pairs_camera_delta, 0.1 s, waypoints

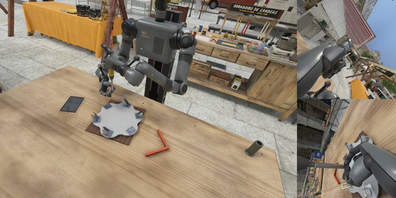R -218 -42 884, 85 36 -38, -49 81 -33, 0, tips 18 41 107, 24 53 109, 6 44 68, -13 41 61. L -211 -258 784, -29 -74 61, 91 -2 41, 0, tips 70 -93 79, 24 -38 72, 6 -38 70, -13 -34 66. Camera 690, 11 -77 -63

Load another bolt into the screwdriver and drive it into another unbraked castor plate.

R: position x=-2 y=-1 z=+1 rotation rx=+0.7 ry=-0.6 rz=+0.0 thumb thumb_x=+2 thumb_y=+5 thumb_z=-2 index index_x=+0 index_y=-3 index_z=-2 middle middle_x=+0 middle_y=+0 middle_z=+0 ring ring_x=+0 ring_y=+0 ring_z=-1 | L: position x=+0 y=+0 z=-1 rotation rx=+0.1 ry=-0.2 rz=-0.1 thumb thumb_x=-3 thumb_y=-1 thumb_z=+0 index index_x=+0 index_y=-1 index_z=-4 middle middle_x=+0 middle_y=-2 middle_z=-6 ring ring_x=+0 ring_y=-3 ring_z=-5
